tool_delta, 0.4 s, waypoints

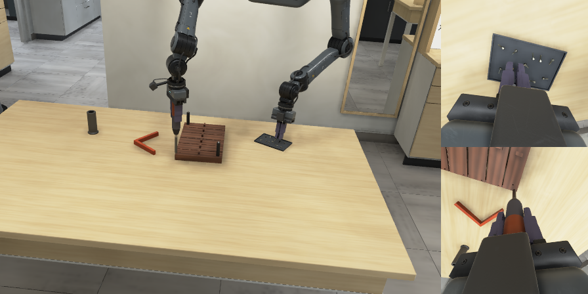R -134 700 1508, 0 100 1, 41 1 -91, 34. L 313 852 1688, -10 98 -18, -86 0 51, 8. Base. Camera 893, 3 48 88, 100 -6 0

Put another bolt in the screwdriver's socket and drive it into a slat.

R502497500499500500466 L500500500500500500510
